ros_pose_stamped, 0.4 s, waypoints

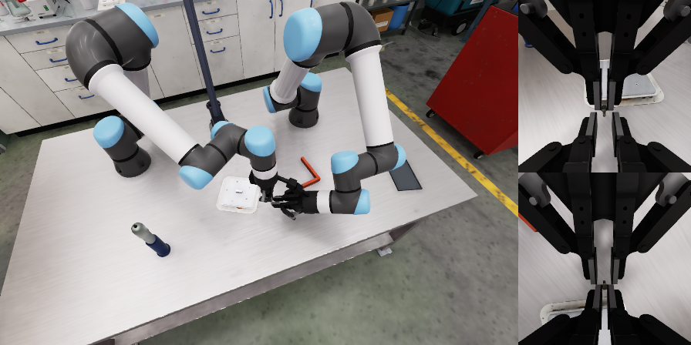R 483 76 104, 6 7 -100, 82 -58 1, 5. L 503 105 75, -52 -75 -42, -82 57 0, 16. Camera 871 -69 829, -56 16 -81, 33 94 -4
right_pose: {position: {x: 0.4834, y: 0.0760, z: 0.1039}, orientation: {x: -0.887, y: -0.459, z: -0.044, w: 0.018}}
right_gripper: {position: 0.0050}
left_pose: {position: {x: 0.5031, y: 0.1047, z: 0.0752}, orientation: {x: 0.391, y: -0.746, z: 0.250, w: 0.478}}
left_gripper: {position: 0.0159}

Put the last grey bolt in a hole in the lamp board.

right_pose: {position: {x: 0.4786, y: 0.0740, z: 0.1164}, orientation: {x: -0.887, y: -0.460, z: -0.044, w: 0.017}}
right_gripper: {position: 0.0000}
left_pose: {position: {x: 0.5124, y: 0.1181, z: 0.0751}, orientation: {x: 0.390, y: -0.746, z: 0.250, w: 0.479}}
left_gripper: {position: 0.0160}
